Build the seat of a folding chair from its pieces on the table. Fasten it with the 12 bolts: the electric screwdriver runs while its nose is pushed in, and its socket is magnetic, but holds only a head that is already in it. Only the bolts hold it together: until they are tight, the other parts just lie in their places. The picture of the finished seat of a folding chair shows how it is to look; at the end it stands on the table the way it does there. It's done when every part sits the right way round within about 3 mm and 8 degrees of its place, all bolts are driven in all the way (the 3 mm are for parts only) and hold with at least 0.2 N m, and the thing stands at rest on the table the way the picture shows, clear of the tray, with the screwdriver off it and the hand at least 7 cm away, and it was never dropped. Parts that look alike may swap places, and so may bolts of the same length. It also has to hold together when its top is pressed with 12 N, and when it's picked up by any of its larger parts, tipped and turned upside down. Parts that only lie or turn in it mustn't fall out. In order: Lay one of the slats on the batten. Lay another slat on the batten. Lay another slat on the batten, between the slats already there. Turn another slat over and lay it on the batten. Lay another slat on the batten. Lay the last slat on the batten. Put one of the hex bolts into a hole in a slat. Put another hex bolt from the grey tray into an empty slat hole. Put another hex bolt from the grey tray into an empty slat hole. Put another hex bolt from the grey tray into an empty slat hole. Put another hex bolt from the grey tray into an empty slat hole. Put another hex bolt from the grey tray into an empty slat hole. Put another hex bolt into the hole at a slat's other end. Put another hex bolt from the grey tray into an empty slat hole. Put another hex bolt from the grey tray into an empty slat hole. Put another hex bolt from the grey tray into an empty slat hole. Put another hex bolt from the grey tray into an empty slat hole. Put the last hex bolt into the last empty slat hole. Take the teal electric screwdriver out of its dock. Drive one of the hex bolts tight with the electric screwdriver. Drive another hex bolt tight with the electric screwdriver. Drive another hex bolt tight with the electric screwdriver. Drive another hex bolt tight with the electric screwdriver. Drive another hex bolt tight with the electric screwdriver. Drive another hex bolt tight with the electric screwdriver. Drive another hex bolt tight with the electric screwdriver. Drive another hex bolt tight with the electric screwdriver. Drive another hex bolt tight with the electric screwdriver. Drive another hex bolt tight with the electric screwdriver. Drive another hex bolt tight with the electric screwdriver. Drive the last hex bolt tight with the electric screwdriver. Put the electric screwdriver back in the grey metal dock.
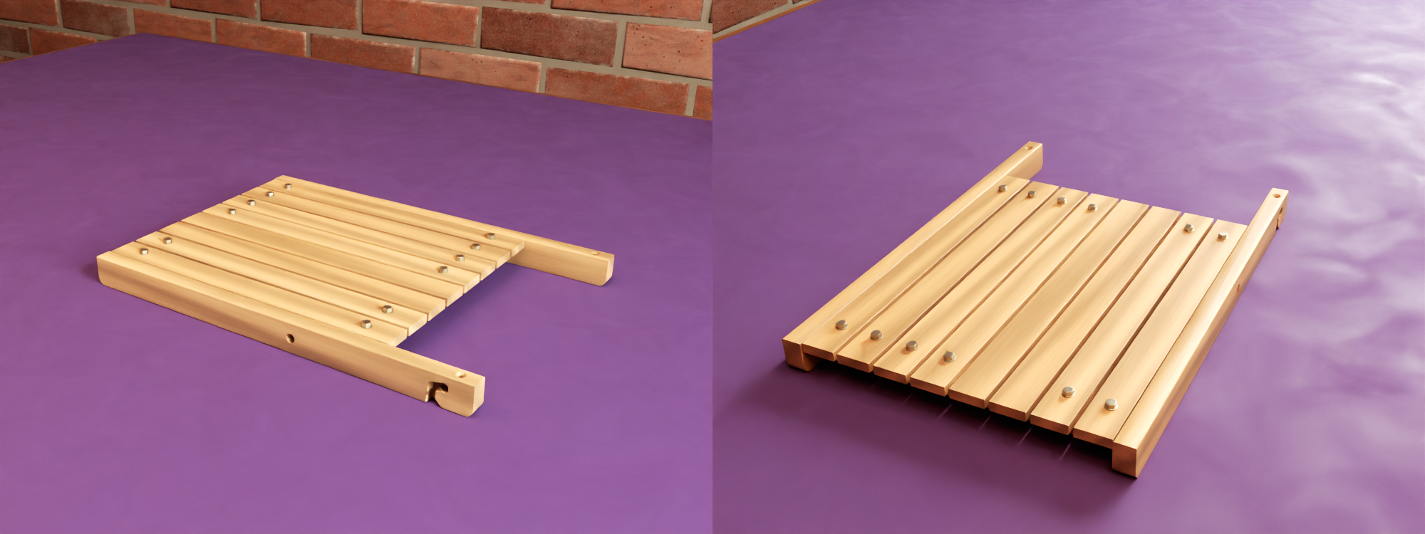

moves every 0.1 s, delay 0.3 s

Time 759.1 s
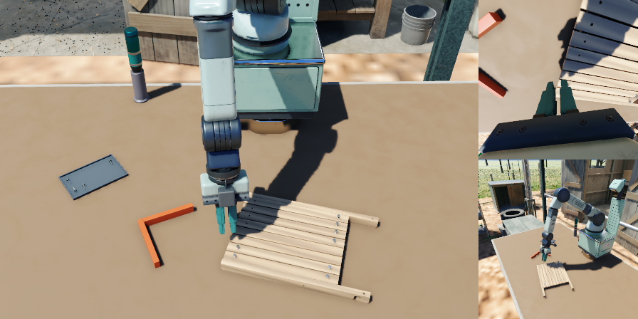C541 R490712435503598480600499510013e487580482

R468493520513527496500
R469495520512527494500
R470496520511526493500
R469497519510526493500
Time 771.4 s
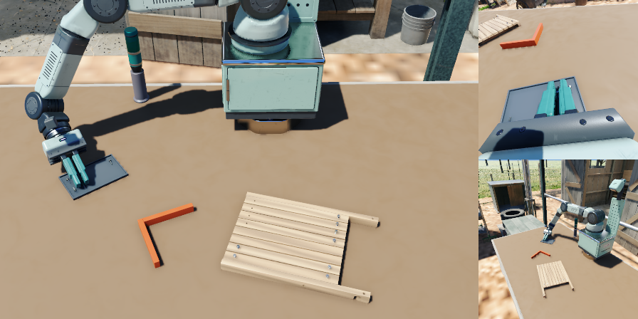C541 R401722479549548427417500444006e420630541

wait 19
R501500501
R501497501
R501492500
R502487499500499501500
R507484497502497502500
R515482494504495503500
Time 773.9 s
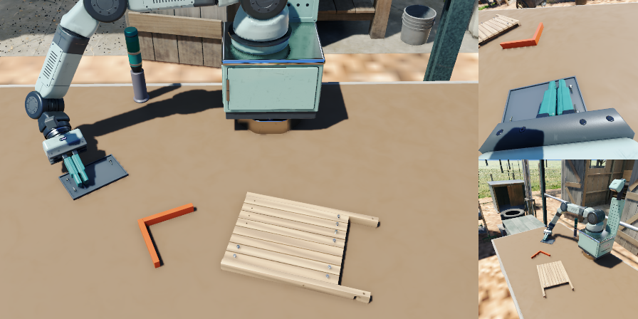C541 R401722479549549428417500444006e420629541

R523480492507492505500
R529479490509489507500e512456481
R533481488510488509500
R536484486511487510500
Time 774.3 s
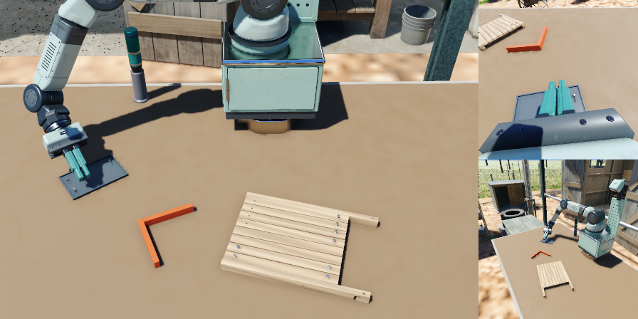C541 R405715478550552431419500441006e421620539

R537488486511486511500
R538490486510486511500
R540493486509486512500
R541497486509485513500
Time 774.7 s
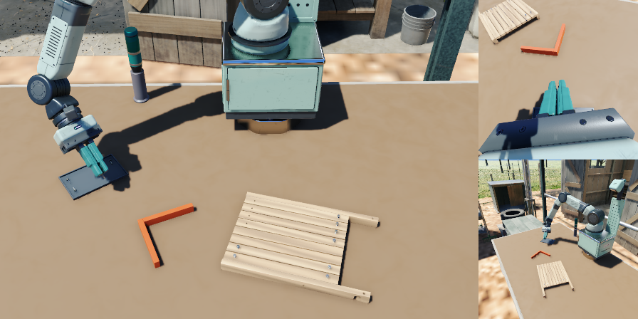C541 R419707473553568449431499428006e428601529

R542499485508485513500
R540500486507486513500
R541500486507486514500
R541499486506486515500
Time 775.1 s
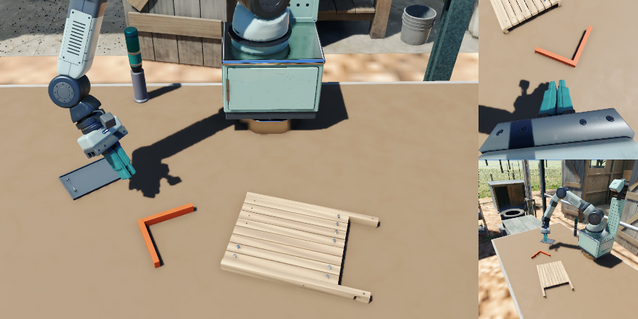C541 R437704467547583471448499414006e441587514

R542499486505485515500
R540499487505486515500
R540500487504486515500
R538501488502486515500
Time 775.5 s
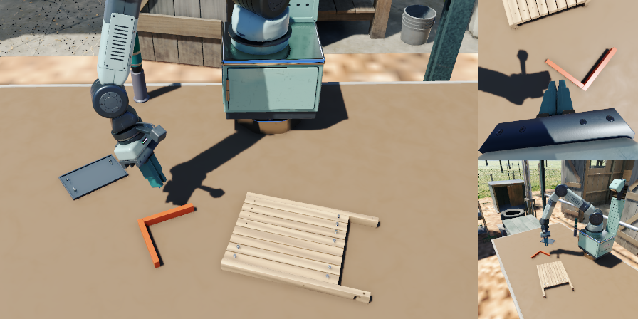C541 R455704460533594488468499405006e459578500

R541502488502485516500
R541503488501486516500
R542503488500486516500
R543504489499486516500
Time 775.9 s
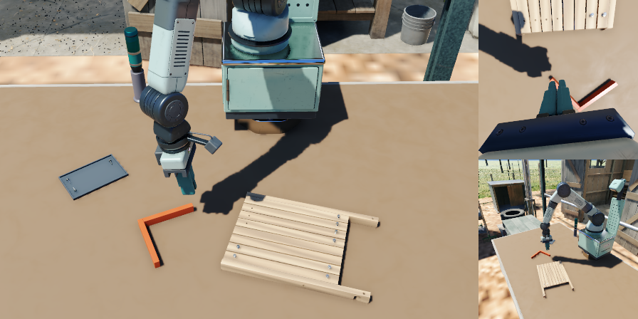C541 R472704455512599498489499401006e483573489

R541505489498486515500
R536506491498487513500
R527507494498490511500
R521508495499493508500
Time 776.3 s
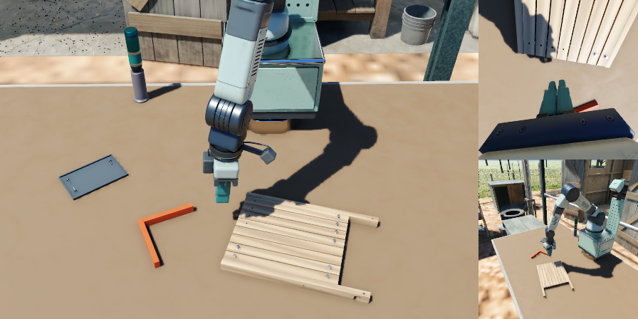C541 R490705450488599498511499401006e515574483

R511507497499496504500
R504505499
R502503500
hold
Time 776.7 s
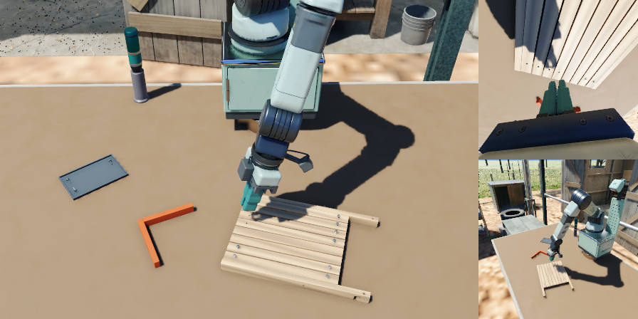C541 R503708447473596493526500404006e539580484

hold
hold
hold
hold
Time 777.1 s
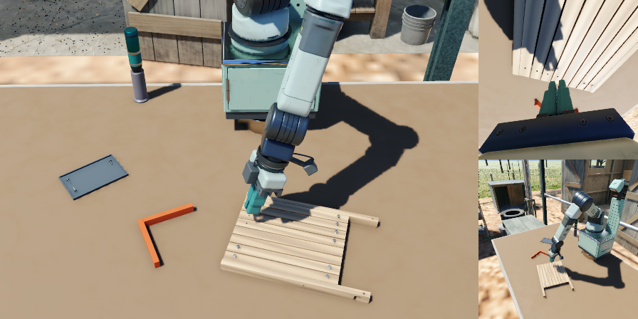C541 R504710447472596491528499404006e541582484

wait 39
R500501500
R499504500
R499509500
R499514500
R500515500
R500512500
R500508500
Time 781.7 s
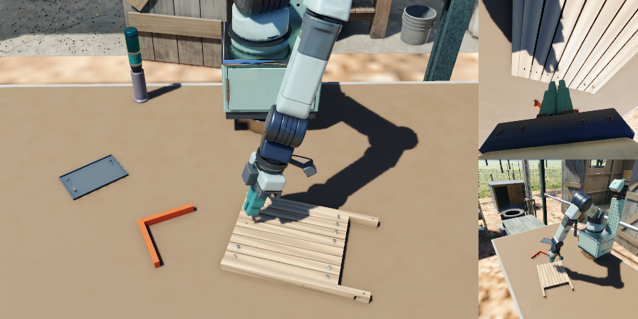C541 R504712447472596492527500404006e541583483

R500504500
R500503500
R500503500
R500503500
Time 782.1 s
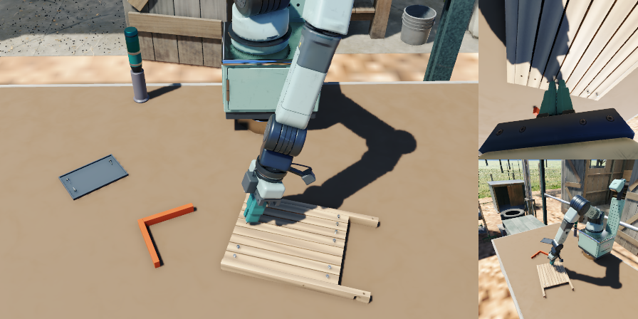C541 R504717447472596492527500404006e541587480

hold
hold
R501500500
R500500501
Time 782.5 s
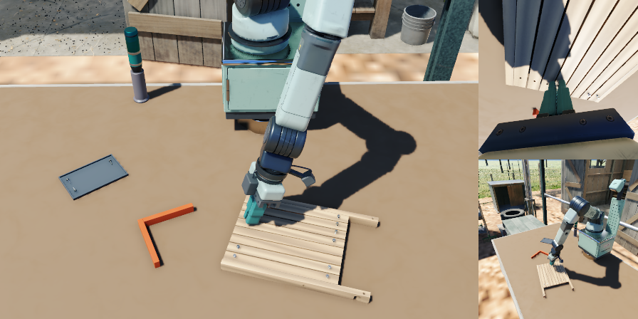C541 R504718447472596492527499404006e541588480

hold
R499500501
R498500500
hold
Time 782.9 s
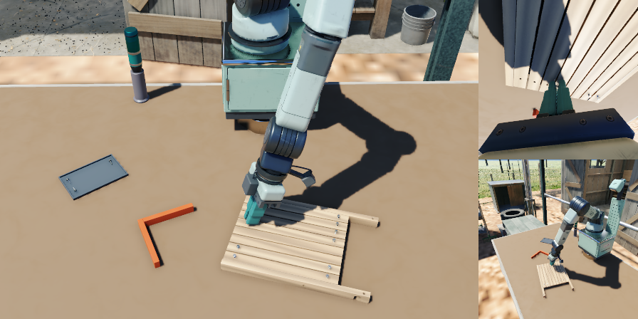C541 R504718447472596491527499404006e541588480

R499501500
hold
R500501500
hold
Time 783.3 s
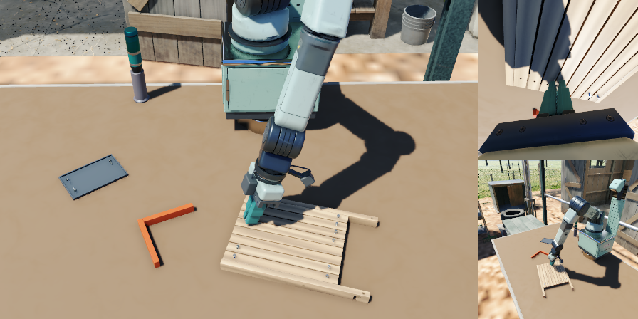C541 R503718447472596491528499404006e540588479

hold
hold
hold
hold
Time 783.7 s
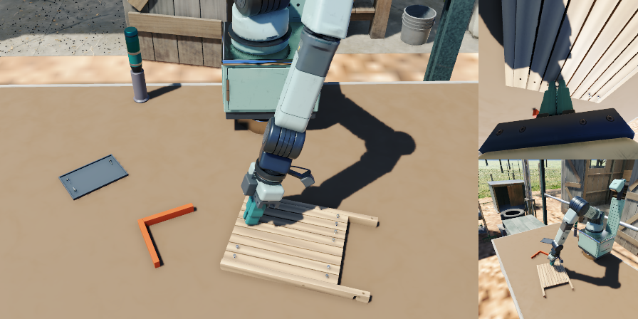C541 R503719447472596491527499404006e540589479

hold
hold
hold
hold
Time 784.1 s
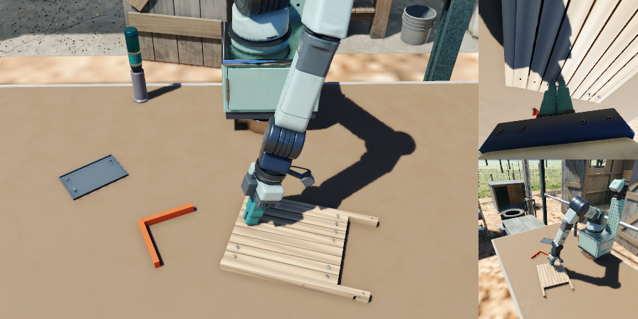C541 R503719447472596492527499404006e540589479

hold
hold
hold
hold
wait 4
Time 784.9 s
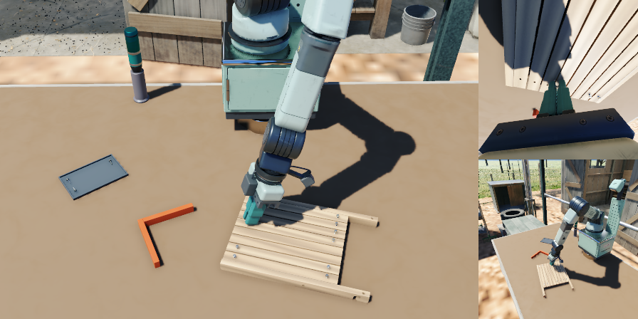C541 R503719447472596492527499404006e540589479

hold
hold
hold
hold
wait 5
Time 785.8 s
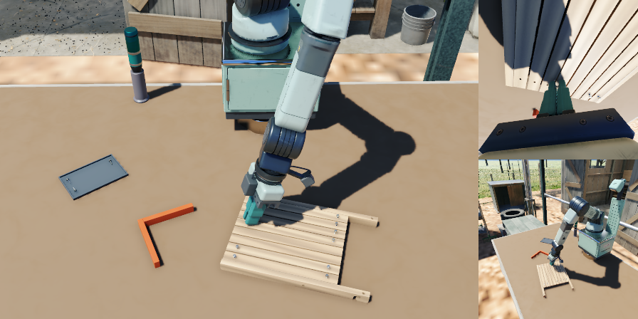C541 R503719447472596492527499404006e540589479

hold
hold
hold
hold
hold
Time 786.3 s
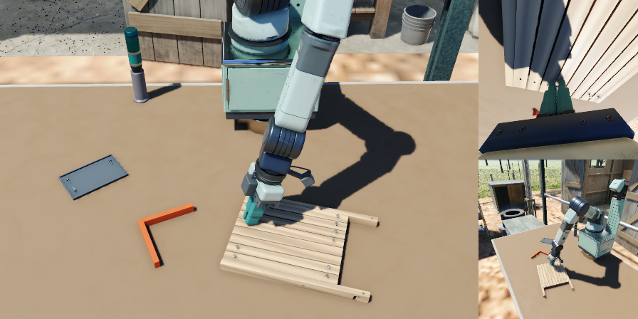C541 R503719447472596492527499404006e540589479

hold
hold
hold
hold
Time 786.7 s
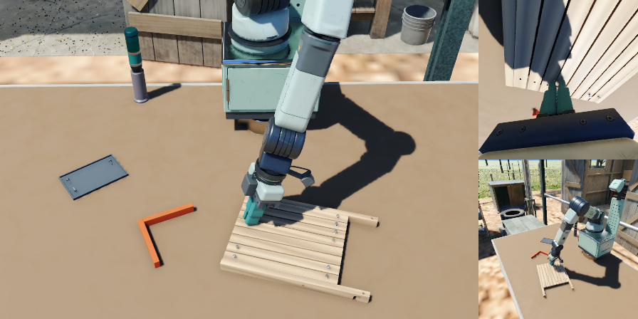C541 R503719447472596492527499404006e540589479

hold
hold
hold
hold
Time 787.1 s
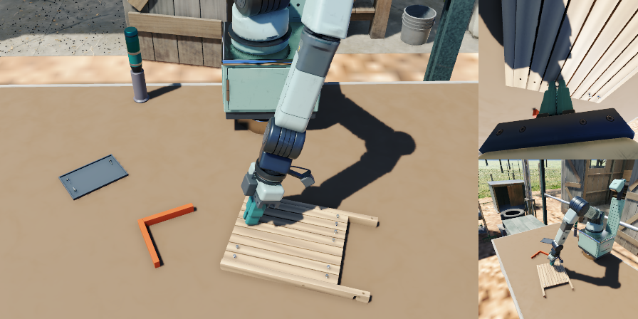C541 R503719447472596492527499404006e540589479

hold
hold
hold
hold
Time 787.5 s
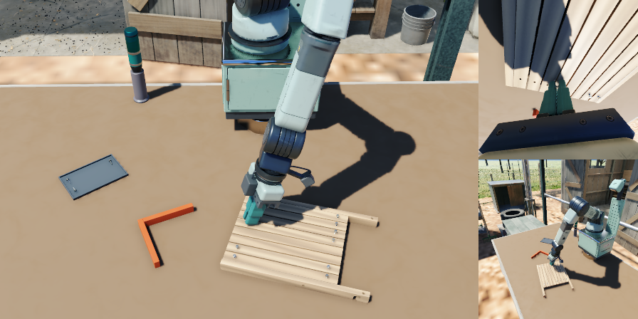C541 R503719447472596492527499404006e540589479

hold
hold
hold
hold
hold
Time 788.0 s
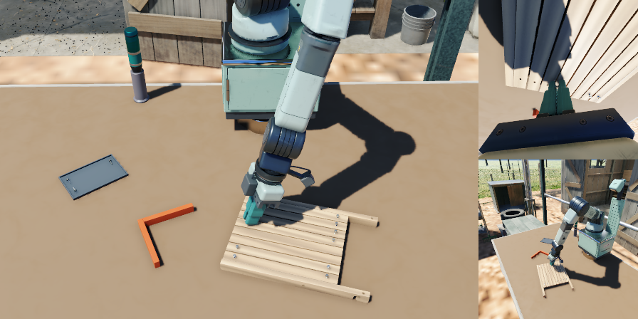C541 R503719447472596492527499404006e540589479

hold
hold
hold
hold
